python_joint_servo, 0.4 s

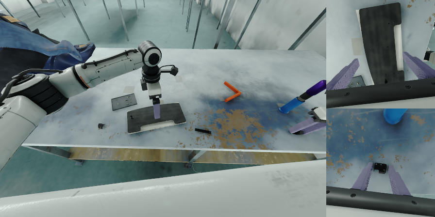R joints 44 90 -69 61 103 -68 -18, 301 -711 19, 1 0 -100, -23 -97 -1, 46. L joints 78 9 -81 79 77 -95 -15, 483 -1 95, 0 0 -100, -99 -11 0, 128. Torso joints 329. Base. Head -6 54. Camera 143 -8 528, 59 -6 -81, -10 -99 0
right.servo_j([0.765, 1.568, -1.198, 1.070, 1.794, -1.189, -0.310])
right.gripper.move(0.046)
left.servo_j([1.369, 0.156, -1.412, 1.372, 1.348, -1.653, -0.266])
left.gripper.move(0.128)
torso.move(0.329)
base.move(0.000, 0.000, 0.000)
head.move(-0.105, 0.942)

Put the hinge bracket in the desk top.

right.servo_j([0.767, 1.564, -1.194, 1.068, 1.783, -1.198, -0.304])
right.gripper.move(0.000)
